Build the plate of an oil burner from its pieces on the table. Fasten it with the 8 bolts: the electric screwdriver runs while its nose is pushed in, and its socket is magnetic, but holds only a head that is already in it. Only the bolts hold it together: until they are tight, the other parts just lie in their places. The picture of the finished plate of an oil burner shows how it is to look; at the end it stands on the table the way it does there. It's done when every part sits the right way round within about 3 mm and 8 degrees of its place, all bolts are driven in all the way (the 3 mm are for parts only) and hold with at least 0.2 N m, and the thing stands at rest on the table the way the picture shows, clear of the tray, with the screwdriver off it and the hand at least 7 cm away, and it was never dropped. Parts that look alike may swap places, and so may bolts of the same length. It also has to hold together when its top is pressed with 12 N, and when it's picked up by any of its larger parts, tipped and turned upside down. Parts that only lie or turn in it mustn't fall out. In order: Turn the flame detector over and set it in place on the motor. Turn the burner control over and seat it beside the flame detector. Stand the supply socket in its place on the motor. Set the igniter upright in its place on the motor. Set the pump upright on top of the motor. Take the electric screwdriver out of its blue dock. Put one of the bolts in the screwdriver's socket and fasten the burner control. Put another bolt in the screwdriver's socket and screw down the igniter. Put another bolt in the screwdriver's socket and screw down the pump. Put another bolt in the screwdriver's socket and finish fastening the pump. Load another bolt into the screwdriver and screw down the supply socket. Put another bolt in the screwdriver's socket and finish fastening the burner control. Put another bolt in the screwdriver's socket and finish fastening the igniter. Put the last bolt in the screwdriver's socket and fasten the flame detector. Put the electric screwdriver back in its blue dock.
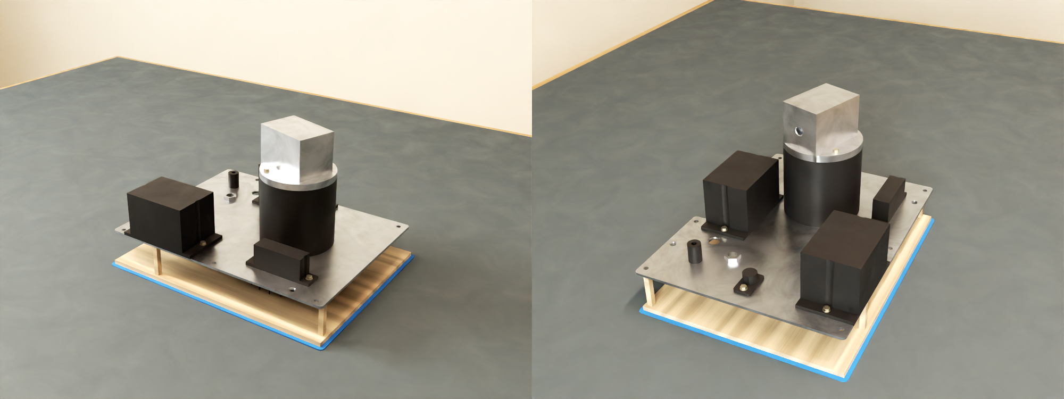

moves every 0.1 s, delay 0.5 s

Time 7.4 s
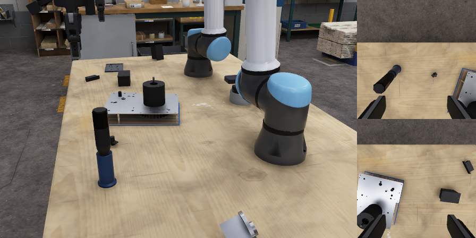C525 R425550582501600501476499597085 L438552452499600499476500597085

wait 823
L500501500
L501504502500501500500
L502509505500502500500
L504517510500503500500
L505524514500504500500
L506532518500506500500
L507537519500507500500
L508539520500507501500
L509539520500507501500
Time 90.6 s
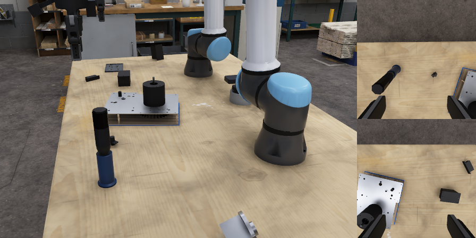C525 R425550582501600501476499597085 L439555453499600499477500597085

L509539521500507500500
L508539520500507500460
L509540520500507501460
L509539520500507501460
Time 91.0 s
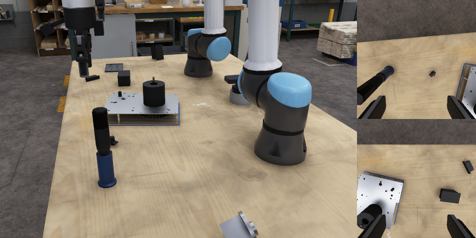C525 R425550582501600501476499597085 L441570461500600500487500599085

L509539520500507500484
L509537519500506500500
L507533515500505501500
L504525510500504501500
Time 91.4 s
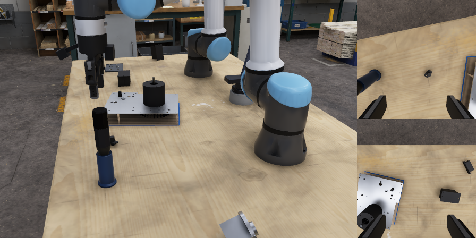C525 R425550582500600501476499597085 L445587470500600499497501600056

L502516504
L501509501
hold
hold
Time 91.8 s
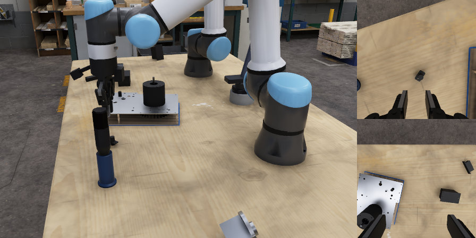C525 R425550582500600501476499597085 L449604479500600499507501600028

hold
hold
hold
hold
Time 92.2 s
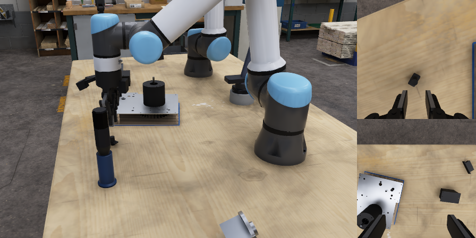C525 R425550582500600501476499597085 L450610480499600499510501600028

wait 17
L500503500
L499506499
L499512498501500499500
L499516498
L499519498
L499519499
L499516499
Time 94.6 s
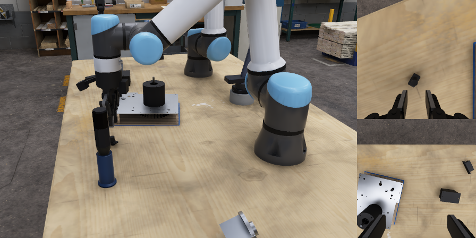C525 R425550582500600501476499597085 L450611480499600499510501600027

L500513500
L501509500
L500505500
hold
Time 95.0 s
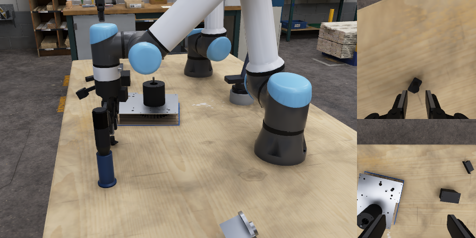C525 R425550582500600501476499597085 L449617479500600500510500600027

hold
hold
hold
hold
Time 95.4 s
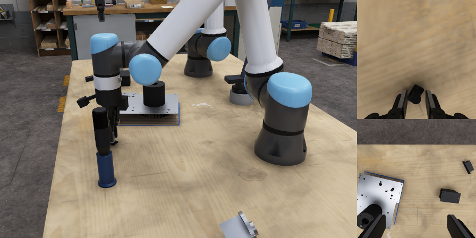C525 R425550582500600501476499597085 L449623479500600500510500600028

hold
hold
hold
hold
L500500500500500500473
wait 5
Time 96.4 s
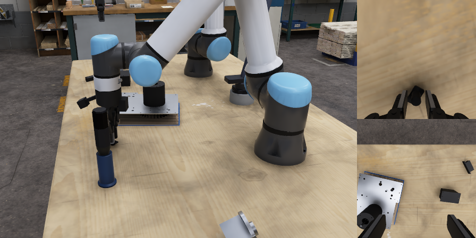C525 R425550582501600501476499597085 L449623479500600500510500600027

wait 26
R501500500499501500500 L500499500
R502500498497503502500 L500496500
R505501496494506504500 L500492500
R509501492488511506500 L500487501501498499500
R511502489483516507500 L500483503502495497500
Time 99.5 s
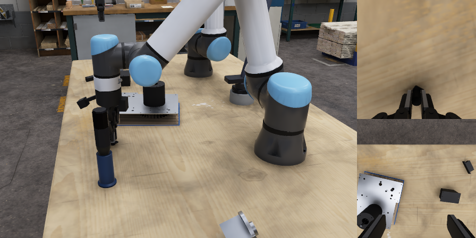C525 R425550582500600501476499597085 L449623479500600500510500600012

R513502487479518508500 L500480506504491495500
R515503486476519508500 L501480508505486493500
R515503486474518507500 L501480510507481491500
R515503485473516506500 L502482511508478488500
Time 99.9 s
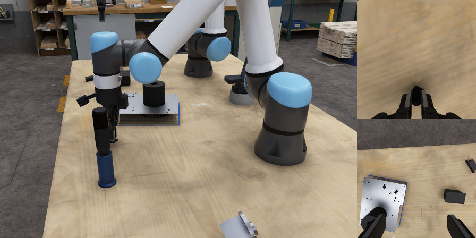C525 R428550580495600492485508599085 L449620480500600501509499600012

R515502484473514505500 L502484511508477487500
R515502484473512503460 L502485512507476486500
R515503485473509502460 L503485512506476485500
R515503485473507501460 L503485513506475484500
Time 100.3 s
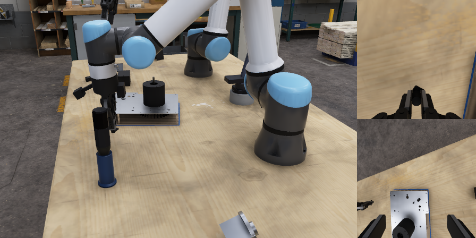C525 R433552574478590463510540591085 L449612483508599509488492599012

R515502486473505500476 L503484513505476483500
R515502485474503499500 L503483513504477482500
R517504484474500499500 L502482512504476482500
R517504484476497499500 L501483511503477481500
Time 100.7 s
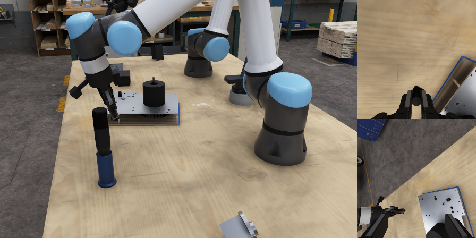C525 R439552568465572440522568570066 L450606487520595522456488589012

R517504484477495498500 L502484510502478480500
R517503484477494497500 L502483511502477479500
R517502485479491497500 L502483512502477478500
R516502485481490498500 L502484512501478478500
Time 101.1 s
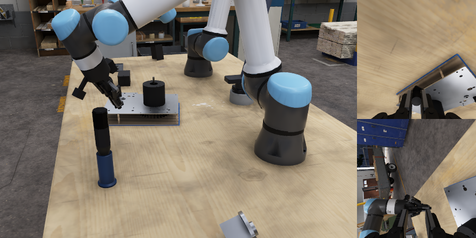C525 R446554560460541418526591533027 L452597494532586540422500563012

R514503485484489498500 L503484512500479477500
R512503484487489499500 L503484512500480477500
R509504483490491499500 L503484512500480475500
R505503484493494499500 L502484511500480474500
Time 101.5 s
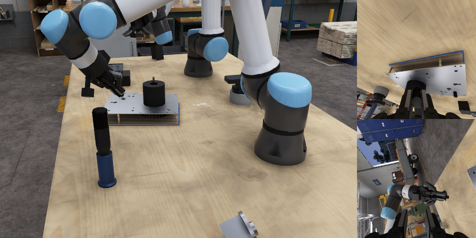C525 R453554554467515407529596505027 L452590499540573555409525533012

R501501488 L501483510499481475500
R499499492498498500500 L501482511499481474500
L502482512499482473500
L502482512499483472500
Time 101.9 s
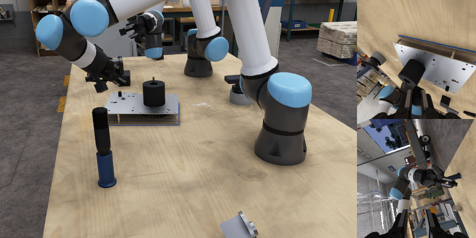C525 R458555548479499402531595492027 L454584503544561566415552508012

R500500500 L501483512499484472500
L501484511499485472500
L501485511499485472500
L501484511498485471500
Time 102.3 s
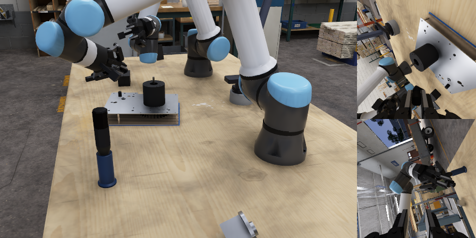C525 R459555544483494402532594489027 L455575509543543579447583483012

L501484511499486470500
L501484511499487470500
L501485512499487470500
L501485511500488470500
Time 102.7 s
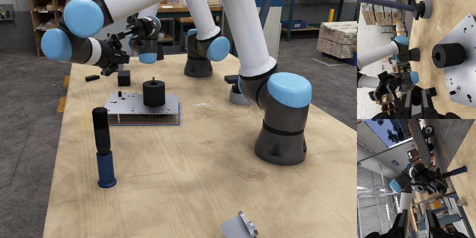C525 R459555544483494402532594489027 L455568514537528588492596473012

L500487509500490473500
L499489508500492478500
L500491506500494484500
L500495503501496491500
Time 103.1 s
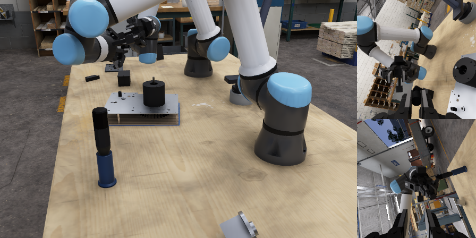C525 R459555544483494402532594489027 L456560519528515595541588474012

L500498501501498496500
L500500500500500499500
L500500500
hold
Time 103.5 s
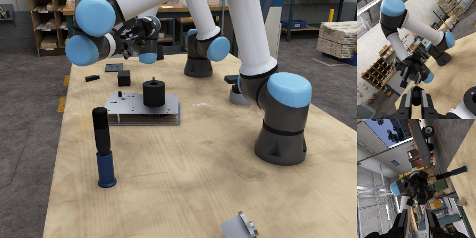C525 R459555544483494402532594489027 L456555523519507598570568481012

hold
hold
hold
hold
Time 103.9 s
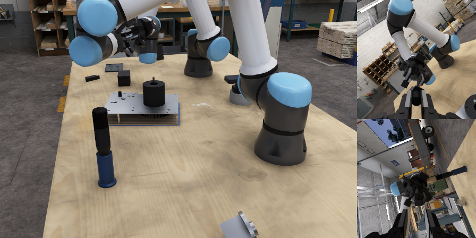C525 R459555544483494402532594489027 L456555523518506598573566482012

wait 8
R500500498
R500501495501501500500
R499501491
R499501486501501500500
R499501482501502500500
R498500481
R497500483
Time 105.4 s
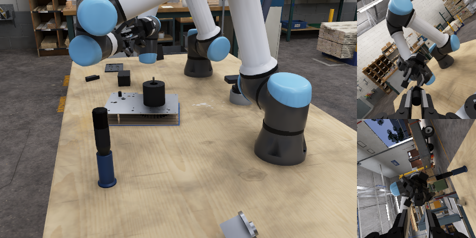C525 R459555543483494402532594489027 L456555523518506598573566482012

R498500487
R498499491
R499499494
R500500496500500500473
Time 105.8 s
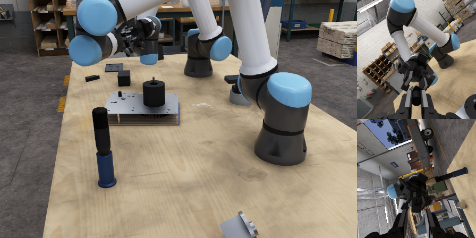C525 R458556536481496402532594490027 L456555523518506598573566482012

hold
hold
hold
hold
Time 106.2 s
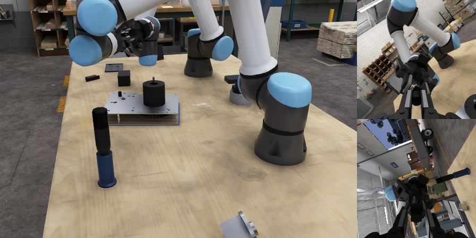C525 R457555531481496402532594490027 L456555523518506598573566482012

hold
hold
hold
hold
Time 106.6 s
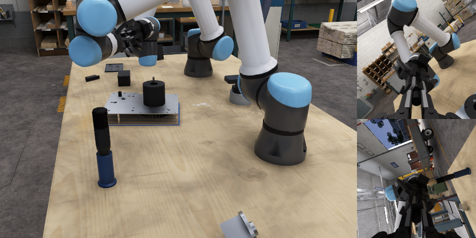C525 R457555531481495402532594489012 L456555523518506598573566483012

hold
L500500501500500500514
L500500501500500500511
hold
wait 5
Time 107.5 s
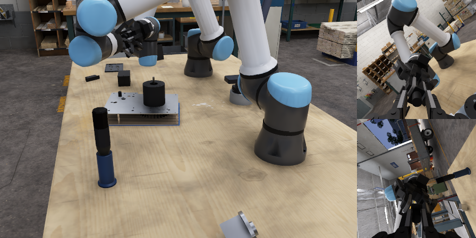C525 R457555530481496402532594490012 L456555523518506598573566482024

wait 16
L500499499
L499499496
L498499492
R500500501 L497499484
R501500503 L496498477500500501500
R501501507 L498499473500502506500
R501503511501501499500 L501500474500504512500
R500507513504502499500 L504501478500505518500
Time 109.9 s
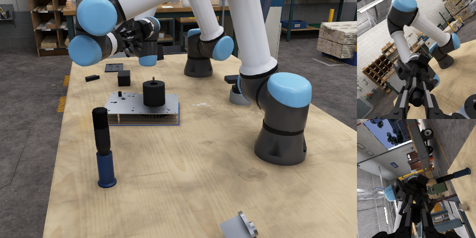C525 R457555530481496402532594490012 L456555522518506598573566482024

R498511512508504499500 L507501482499507525500
R495516508512505498500 L510500484499509530500
R492519503516506498500 L511500485499510531500
R490522501520506498500 L512501485499511531500
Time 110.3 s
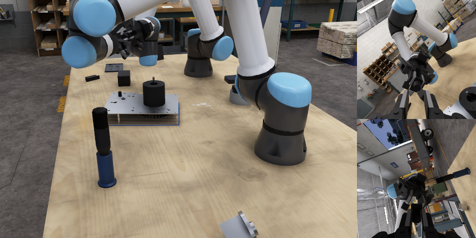C525 R457556533480496402532594490012 L455554512519508598568570481024

R490524501522506498500 L512501484499512531500
R490524502524504498500 L511501484498512531500
R490523502525502499500 L511501484498513530500
R490522502526501499500 L511502485498514529500
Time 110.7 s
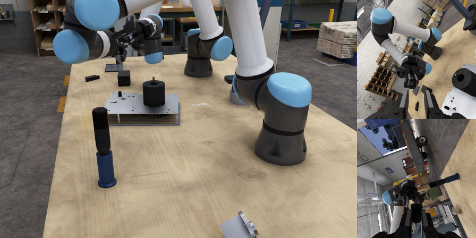C525 R456561537475509404533594500012 L458555504525517595535590475024

R491522501526499499500 L511502486498514528500
R493521502527496499500 L511502486498515528500
R493521503527494499500 L511502485498516527500
R493521504528492499500 L510501485497516526500
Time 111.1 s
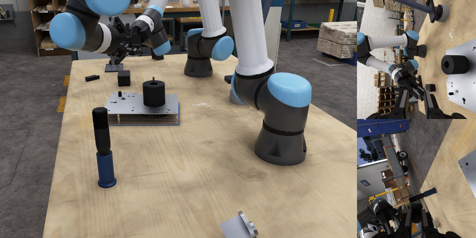C525 R452572537470539413536589528012 L463555496530532590484595471024

R492521504528490499500 L510501485497517526500
R493520503528488498500 L510501485497518525500
R492522502528486497500 L511501484496519524500
R492522502526485496500 L511501484495518523500
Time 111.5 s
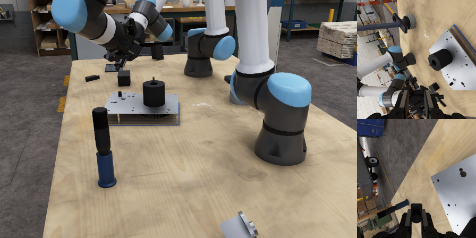C525 R448582538475569433535572561012 L468556490532548582441578478024

R492523503525485495500 L510501485495519523500
R493523502522486496500 L511501486495520522500
R495522501516489497500 L511501486494520520500
R497520500510493498500 L511500485494521519500
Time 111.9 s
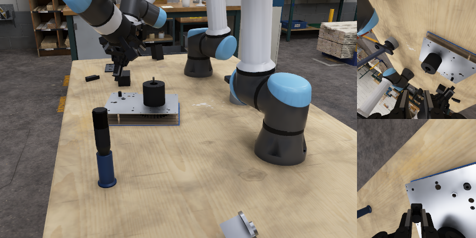C525 R445591539484590459525543587012 L472557484531561572414551493024

R497516500505497499500 L511501485493521518500
R498512500 L511502485492521517500
R500508501 L510502485492522516500
L510502484491522515500
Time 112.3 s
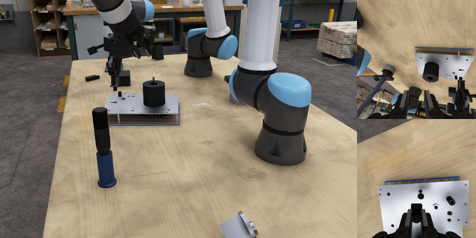C525 R441602541497600495503505600012 L477557476526578557404516521024

L510502484490522515500
R500500499500499500500 L510500485490522513500
R500500500 L510499485490522512500
L511499485489522511500
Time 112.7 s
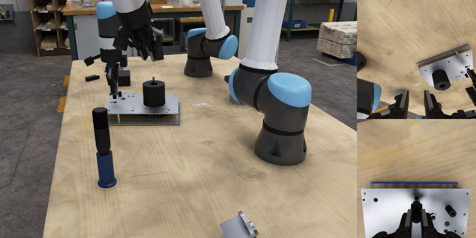C525 R440608541499600502498498600012 L481557470520588543412497548024

L511500485488521509500
L509500486489519507500
L507500487490517506500
L506500491493512504500
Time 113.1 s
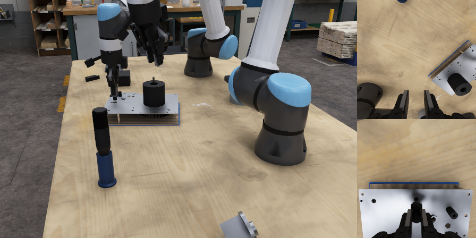C525 R440609541498600502497498600012 L486558462511597523439488578024

L504501495495506502500
L501500498497503501500
hold
hold
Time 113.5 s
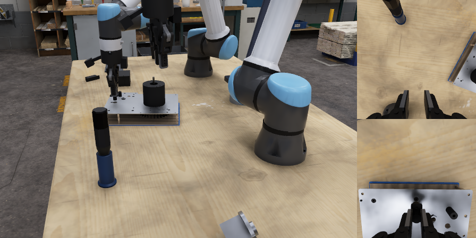C525 R440609541498600502497498600012 L490558456503600507464494593024

L501501500
hold
L500500500
hold
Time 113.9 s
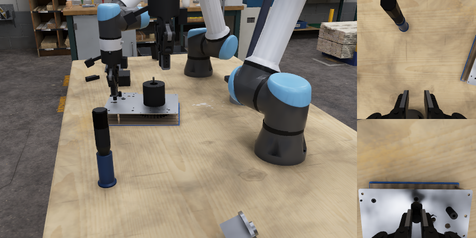C525 R440609541498600502497498600012 L492558454499600499476501597024

hold
hold
hold
hold
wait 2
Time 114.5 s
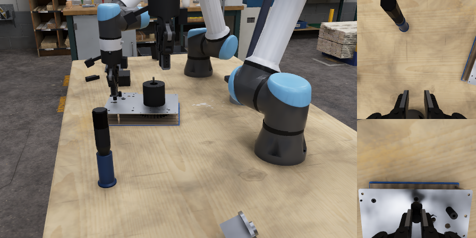C525 R440609541498600502497498600012 L492558454499600499476501597024

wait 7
R500502500
R500503500499500499500
R500504500
R499503499
R500502499
hold
R500500500
hold
hold
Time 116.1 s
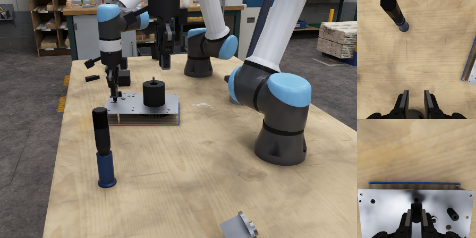C525 R440610541499600501497499600012 L492558454499600499476501597024

hold
hold
hold
hold
hold
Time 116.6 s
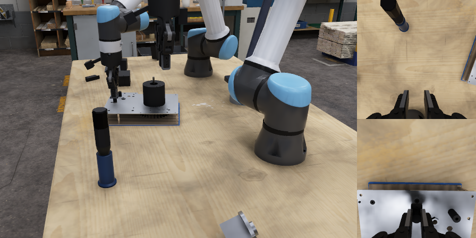C525 R440610541499600501497499600012 L492558454499600499476501597024

R500501500
R500502500
R500504500
R500505500
R500505500
R500506500
R500506500
R501506500
R500506499
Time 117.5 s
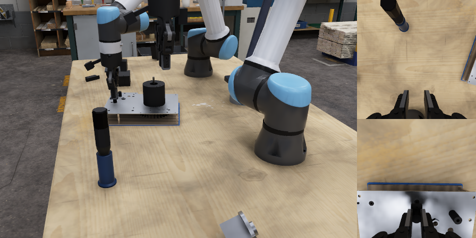C525 R440611541499600501497499600012 L492558454499600499476501597024

R500505499
hold
hold
R500502499
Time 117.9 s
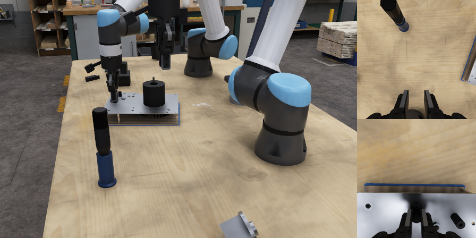C525 R440614541499600501497499600012 L492558454499600499476501597024

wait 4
R500501499
R500500499499500500515
R500500499499500500511
hold
hold
hold
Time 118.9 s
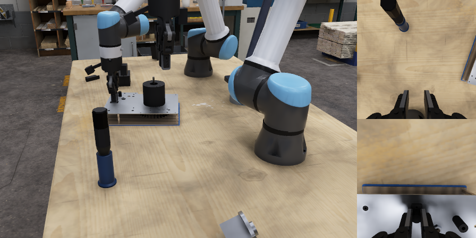C525 R440615541499600502497498600012 L492558454499600499476501597024

hold
hold
hold
hold
